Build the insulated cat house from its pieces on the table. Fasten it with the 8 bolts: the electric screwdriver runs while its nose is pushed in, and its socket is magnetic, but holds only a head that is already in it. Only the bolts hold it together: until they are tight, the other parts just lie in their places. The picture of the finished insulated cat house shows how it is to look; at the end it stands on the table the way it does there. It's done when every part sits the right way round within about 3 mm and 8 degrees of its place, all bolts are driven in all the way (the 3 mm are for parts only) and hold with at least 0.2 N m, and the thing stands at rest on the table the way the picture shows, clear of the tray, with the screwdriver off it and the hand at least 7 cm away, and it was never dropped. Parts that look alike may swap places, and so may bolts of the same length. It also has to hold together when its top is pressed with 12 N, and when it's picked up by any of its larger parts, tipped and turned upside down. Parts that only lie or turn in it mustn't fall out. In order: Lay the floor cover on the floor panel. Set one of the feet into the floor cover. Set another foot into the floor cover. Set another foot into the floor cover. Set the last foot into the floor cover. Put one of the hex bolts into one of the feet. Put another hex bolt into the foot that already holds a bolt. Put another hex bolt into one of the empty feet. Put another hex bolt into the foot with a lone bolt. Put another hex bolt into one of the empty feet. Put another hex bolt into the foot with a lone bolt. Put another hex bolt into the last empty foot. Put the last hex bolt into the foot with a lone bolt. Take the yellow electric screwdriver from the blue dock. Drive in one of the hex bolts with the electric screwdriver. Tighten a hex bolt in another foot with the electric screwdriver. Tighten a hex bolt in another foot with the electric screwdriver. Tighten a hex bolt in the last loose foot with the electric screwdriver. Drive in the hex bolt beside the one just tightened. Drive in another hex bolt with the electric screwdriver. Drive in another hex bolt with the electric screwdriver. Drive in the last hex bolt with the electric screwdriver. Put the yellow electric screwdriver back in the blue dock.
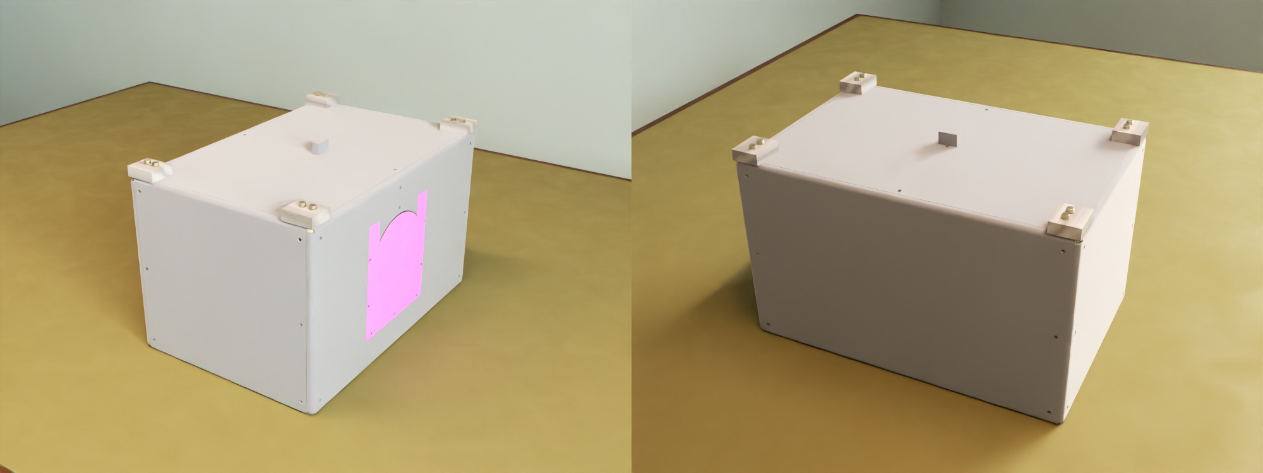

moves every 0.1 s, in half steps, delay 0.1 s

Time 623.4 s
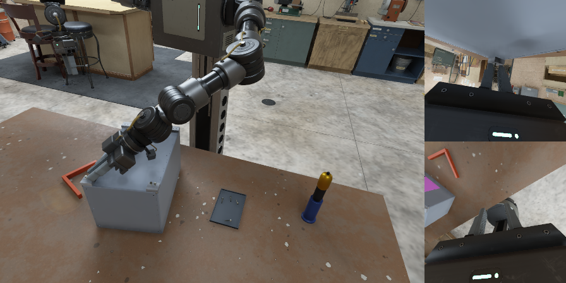C536 R357605500513597480427522564039e329524570 L424621367424559473535502406012e525557420

hold
hold
hold
hold
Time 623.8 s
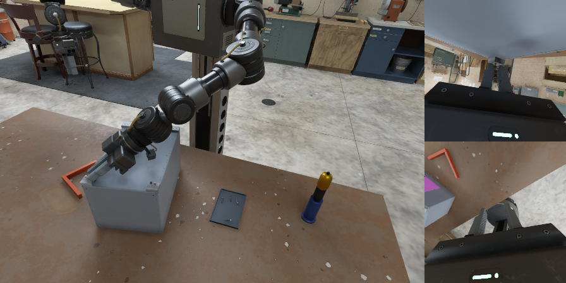C536 R357605500513597480427522564039e329524570 L424621367424559473535502406012e525557420

hold
hold
hold
hold
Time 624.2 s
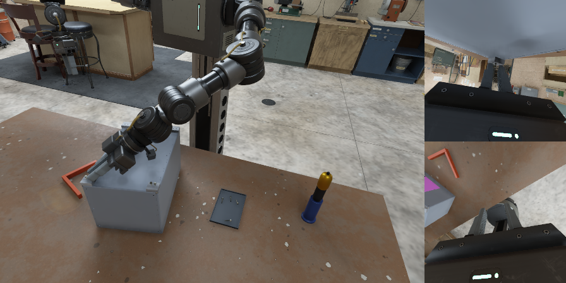C536 R357605500513597480427522564039e329524570 L424621367424559473535502406012e525557420

hold
hold
hold
hold
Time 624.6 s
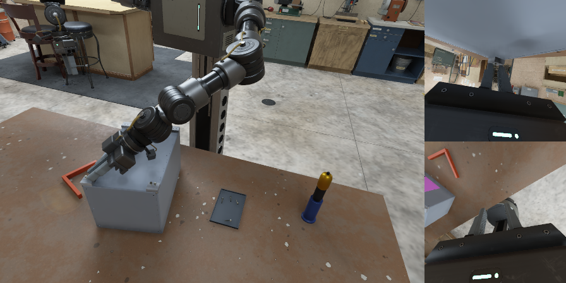C536 R357605500513597480427522564039e329524570 L424621367424559473535502406012e525557420

hold
hold
hold
hold
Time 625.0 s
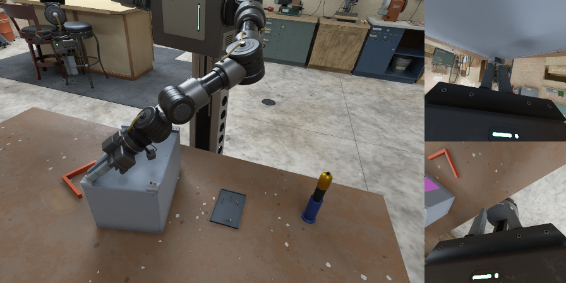C536 R357605500513597480427522564039e329524570 L424621367424559473535502406012e525557420

hold
hold
hold
hold
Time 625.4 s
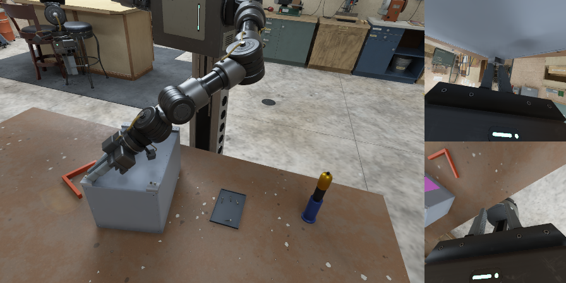C536 R357605500513597480427522564039e329524570 L424621367424559473535502406012e525557420

hold
hold
hold
hold
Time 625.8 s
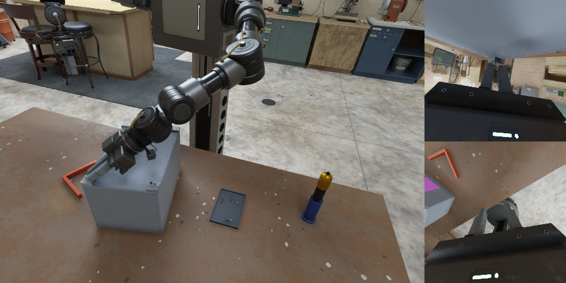C536 R357605500513597480427522564039e329524570 L424621367424559473535502406012e525557420

hold
hold
hold
hold
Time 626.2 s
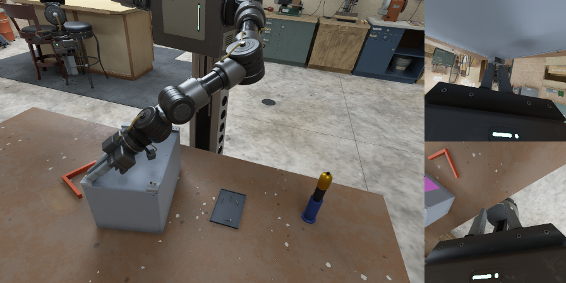C536 R357605500513597480427522564039e329524570 L424621367424559473535502406012e525557420

hold
hold
hold
hold
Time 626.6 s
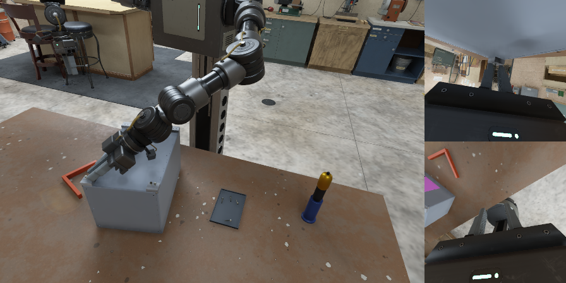C536 R357605500513597480427522564039e329524570 L424621367424559473535502406012e525557420

hold
hold
hold
hold
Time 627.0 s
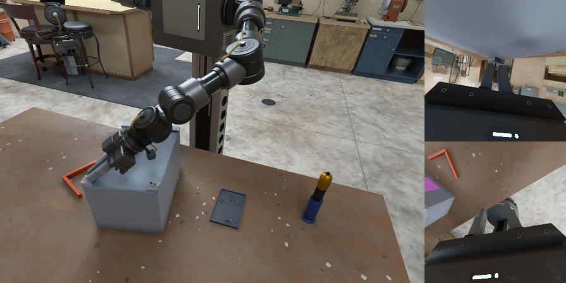C536 R357605500513597480427522564039e329524570 L424621367424559473535502406012e525557420

hold
hold
hold
hold
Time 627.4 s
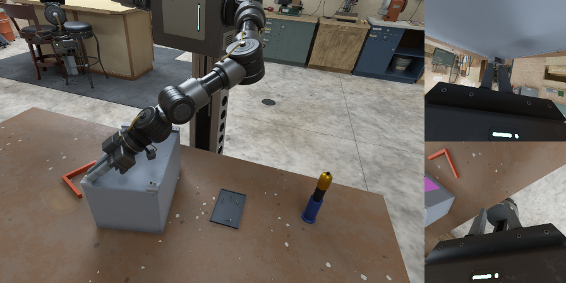C536 R357605500513597480427522564039e329524570 L424621367424559473535502406012e525557420

hold
L503498503
L506494502
L515486504
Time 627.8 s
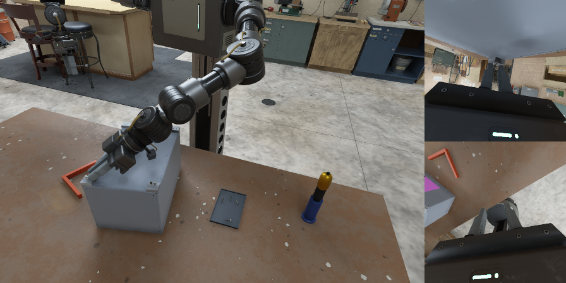C536 R357605500513597480427522564039e329524570 L424621367424559473535502406012e526557420

L523478506503498500500
L540474508512492502500
L558472509522486505500
L579474508536476507500
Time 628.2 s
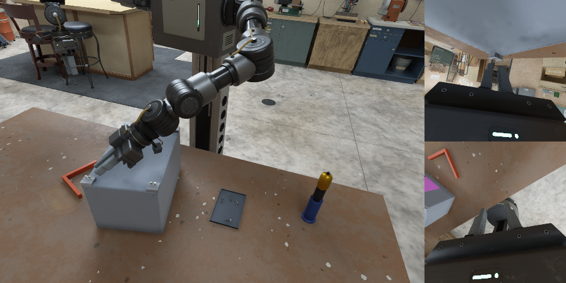C536 R357605500513597480427523564039e329524570 L432616369425560473540509409012e535554419

L594476508547468506500
L604480506556462508500e587478505
L611482504562456507500
L611486504563452506500
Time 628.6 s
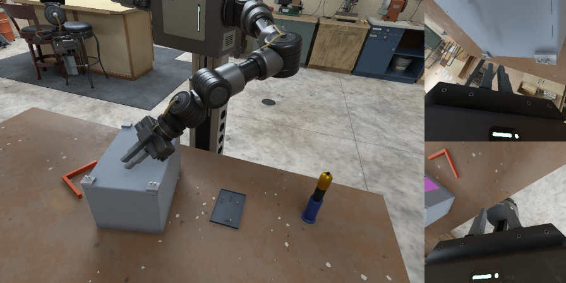C536 R357605500513597480427522564039e329525570 L453612370428566477560542432012e553550420

L611488504563450506500
L606504505563450506500
L598522504561448504500
L587544502560446503500
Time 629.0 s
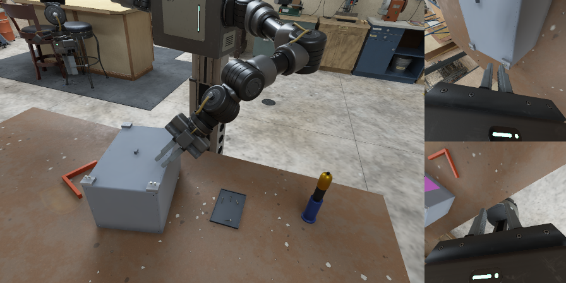C536 R358605500513597480427523564039e329525570 L474612371433572482574565482012e568549424

L580562501558446502500
L574576502558446502500
L570584504557446500500
L573588503555442499500
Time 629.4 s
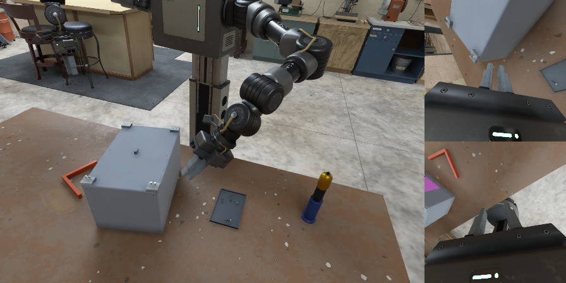C536 R357605500513597480427523564039e329525570 L490627371437577488569562538012e572556427

L573588503552442497500
L573588503554442495500
L571586502551442495500
L571586502549440494500
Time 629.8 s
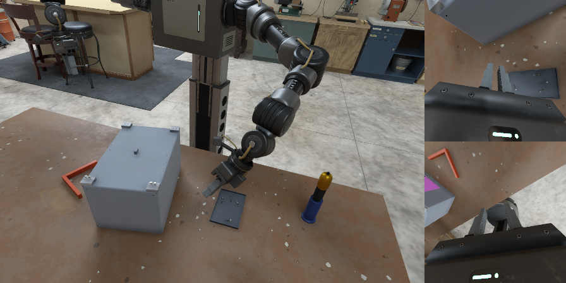C536 R358605500513597480427522564039e329525570 L505645372443582493544537582012e572563428

L569584505548440493500
L561574504542446493500
L553562502534456494500
L538544501525468495500
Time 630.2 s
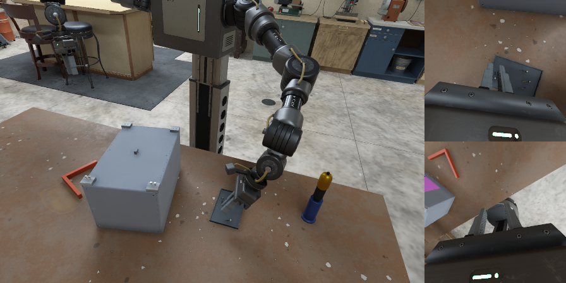C536 R358605500513597480427522564039e329525570 L518660373448586498509508599012e567571429

L523528501517478496500
L510514501
hold
hold
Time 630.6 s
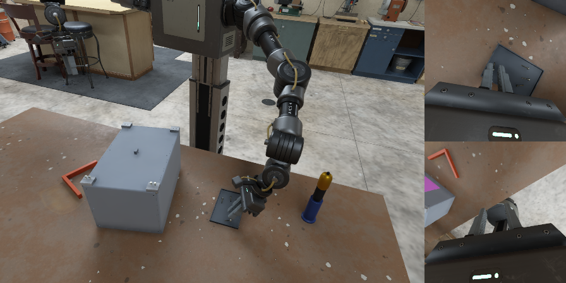C536 R357605500513597480427522564039e329525570 L521664373450587500500500600012e563573428

L500500500500500500500
hold
hold
hold
L500498500
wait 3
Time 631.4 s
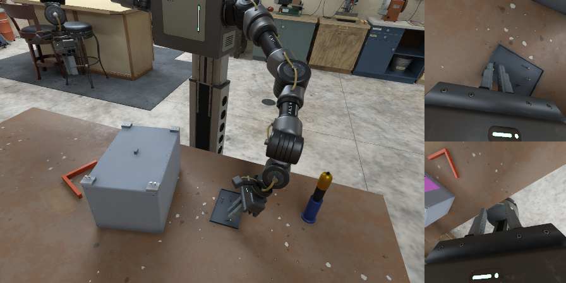C536 R357605500513597480427522564039e329525570 L521664373450587500500500600012e563573428

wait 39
L500502500
L500508500
L497512500
L497512500500498500500
L500512500
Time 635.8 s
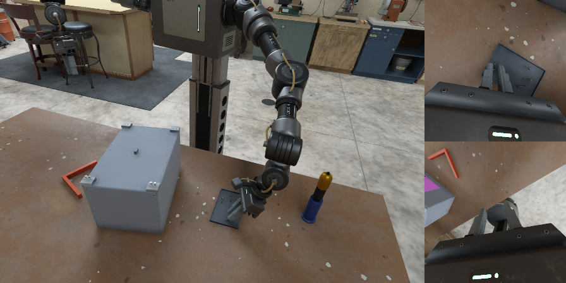C536 R357605500513597480427522564039e329525570 L521666373450586499499500600012e561574428

L500512500
L500510500
L498510499
L500512500
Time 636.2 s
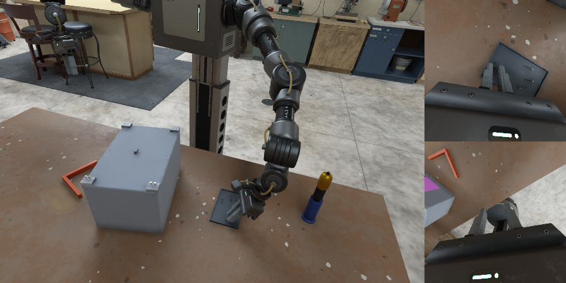C536 R358605500513597480427522564039e329525570 L521669373450587499499500600012e559576428

L500512500
L500508500
L500506500
L499506502
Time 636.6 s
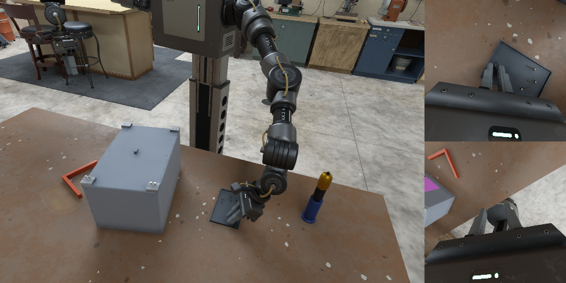C536 R357605500513597480427522564039e329525570 L521671373450586499499500600012e557577428

L500506500
L500500500
hold
hold
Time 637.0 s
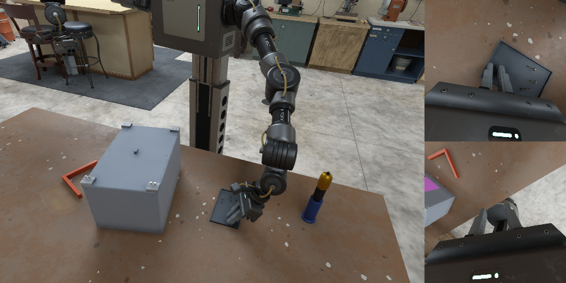C536 R357605500513597480427522564039e329525570 L521671373450587499499500600012e557577428

hold
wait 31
L500500500500500500488
hold
hold
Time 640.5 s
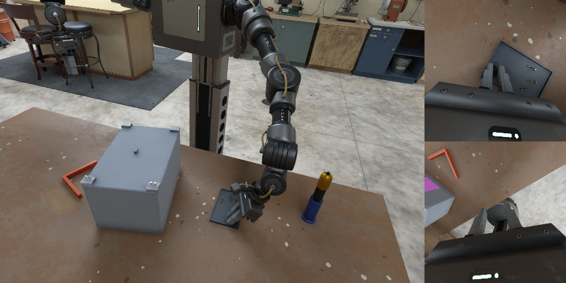C536 R357605500513597480427522564039e329525570 L521671373450586499499500600007e557577428

hold
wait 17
L500494500
L499484502
L496470507494508501500
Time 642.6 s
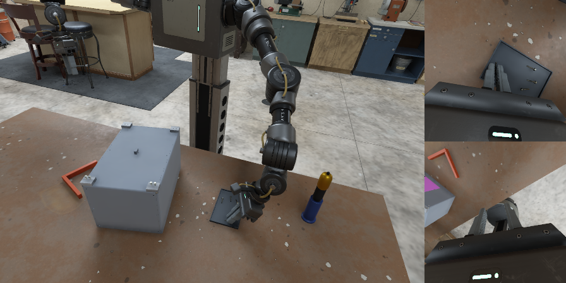C536 R357605500513597480427522564039e329525570 L521670373450587499499500600006e559576428

L491456514489518504500
L485438521482532506500
L477424530475546508500
L471416538467558509500
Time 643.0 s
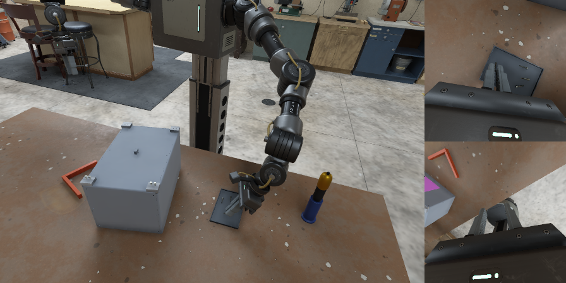C536 R358605500513597480427522564039e329525570 L518660376448585499515510598006e572570431

L466412544460566511500
L463412547457568511500
L465414549456568513500
L463412547453570513500
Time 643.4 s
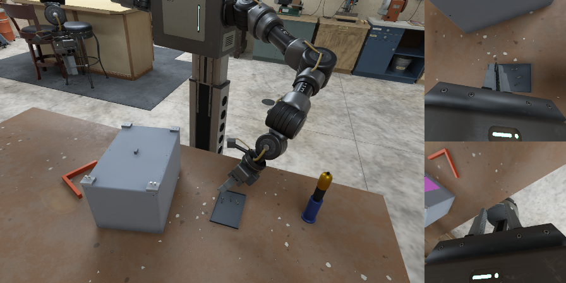C536 R357605500513597480427522564039e329525570 L511642385442582500554538575006e585561434

L464414546453568513500
L464412546450566513500
L465412549450566513500
L465412549449564512500
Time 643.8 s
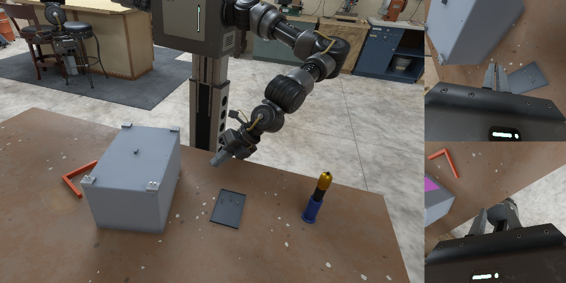C536 R357605500513597480427522564039e329525570 L504624394436577501575562524006e592553438

L465418549447562513500
L462432552447562513500
L458452556447562513500
L453474562444560514500e506492505
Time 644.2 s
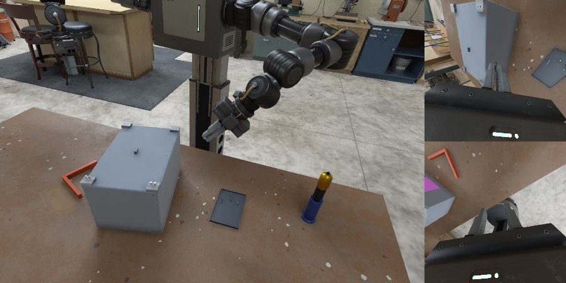C536 R358605500513597480427522564039e329525570 L496609405430572503567566466006e595549440

L448496569443558515500
L443516578442556514500
L441530581442556514500
L442532579440554515500
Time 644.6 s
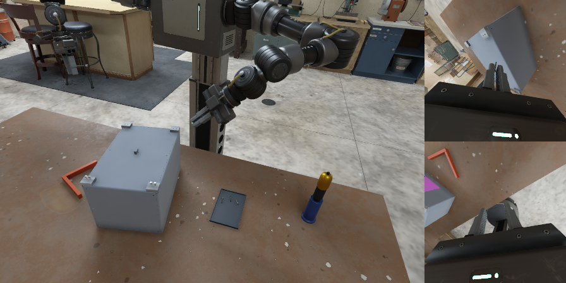C536 R358605500513597480427522564039e329524570 L485609420426567504537546419006e594552439

L444530576440552515500
L452526570447544513500
L460522558454536511500e478526489
L471516541467526509500
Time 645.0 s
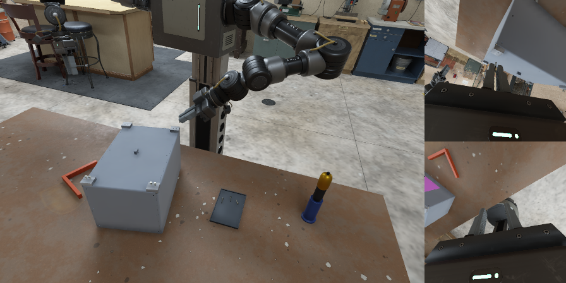C536 R357605500513597480427522564039e329524570 L475615435421561505503511401006e590559438

L481510526479518506500
L493506512490508502500
hold
hold
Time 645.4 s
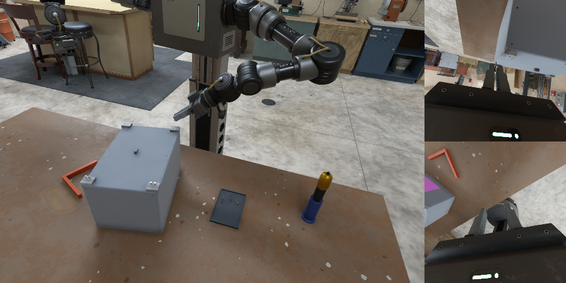C536 R357605500513597480427522564039e329525570 L471617440419559505492497400006e588561437

hold
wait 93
L500500497
L499502494
L499502492
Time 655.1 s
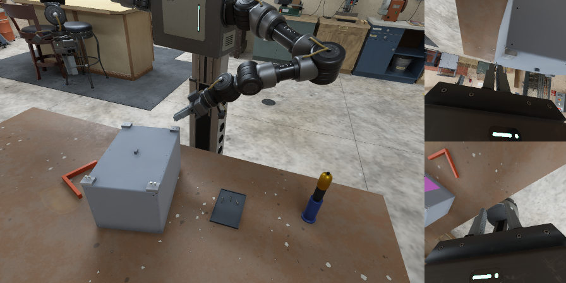C536 R357605500513597480427522564039e329525570 L471617439419559505492498400006e588561437

L499502492503500500500
L499502489
L499502489
L501502490
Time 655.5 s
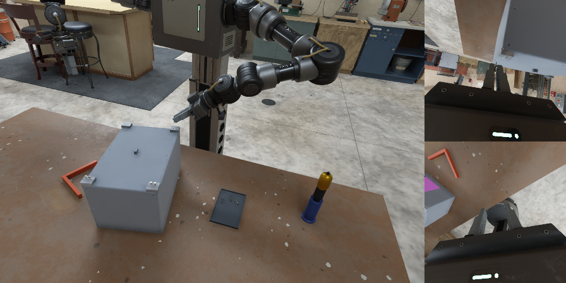C536 R357605500513597480427522564039e329525570 L471617437419559506492499400006e588561436

L501502490
L499502489
L499502489501500498500
L501502490
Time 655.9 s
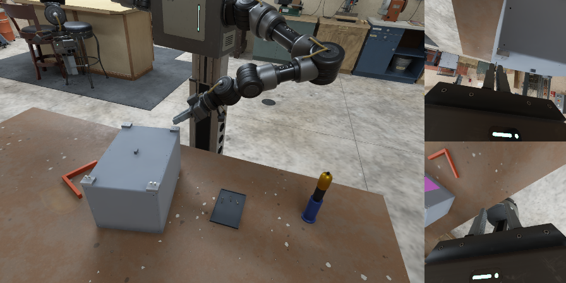C536 R358605500513597480427522564039e329525570 L471618435420559506492499400006e587561436

L499502492
L499504494
L501504496
L500506497502500501500
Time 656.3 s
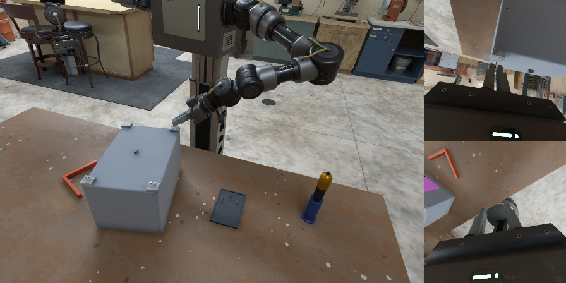C536 R357605500513597480427522564039e329525570 L471619433420560506492500400006e587561436

hold
L500504500
L500504500
L500504500
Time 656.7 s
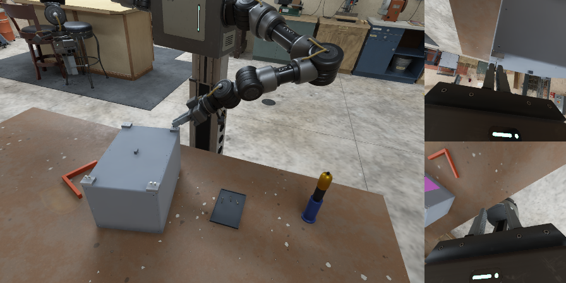C536 R357605500513597480427522564039e329525570 L471619433420559507492500400006e587561436

L500504500
L502504501
L502504501
L500504500
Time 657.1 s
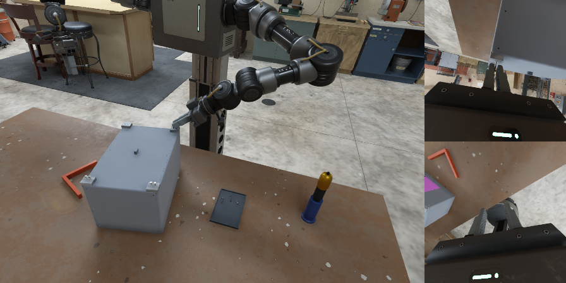C536 R357605500513597480427522564039e329525570 L471620433420559507492500400006e587562436

L500506500
hold
L502502501
hold
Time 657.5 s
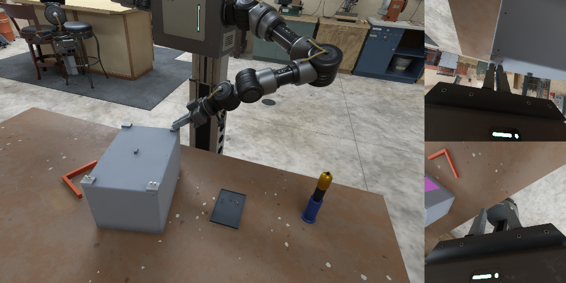C536 R357605500513597480427522564039e329525570 L471621433420559507492500400006e587562436

hold
L500500500
hold
hold
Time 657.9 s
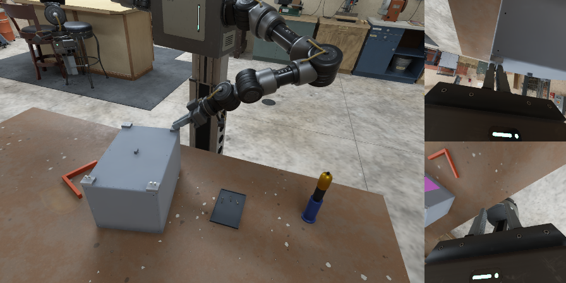C536 R357605500513597480427522564039e329525570 L471621433420559507492500400006e587562436

hold
hold
hold
hold
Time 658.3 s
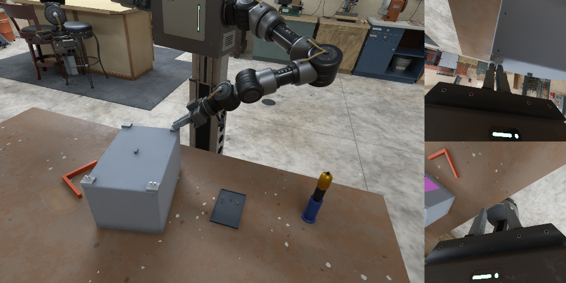C536 R357605500513597480427522564039e329525570 L471621433420559507492500400006e587562436

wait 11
L500500500500500500515
L500500500500500500506
hold
hold
hold
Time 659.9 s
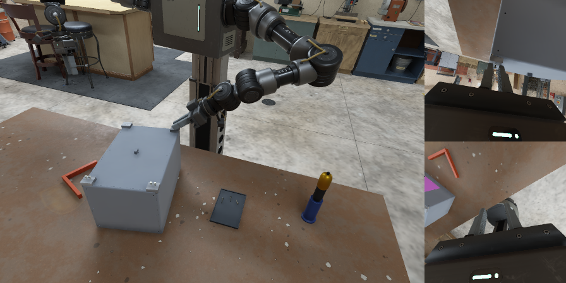C536 R357605500513597480427522564039e329525570 L471621433420559507492500400012e587562436

hold
hold
hold
hold
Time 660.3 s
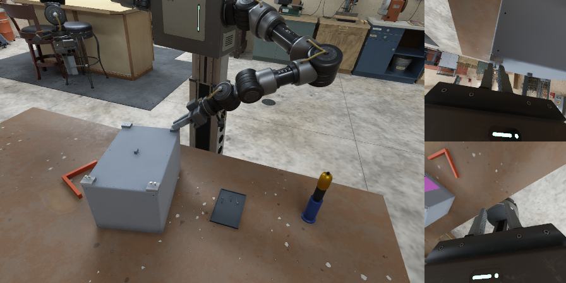C536 R357605500513597480427522564039e329525570 L471621433420559507492500400012e587562436

hold
hold
hold
hold
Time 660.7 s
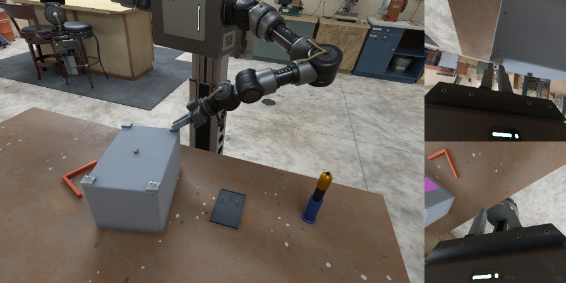C536 R357605500513597480427522564039e329525570 L471621433420559507492500400012e587562436

hold
hold
hold
hold
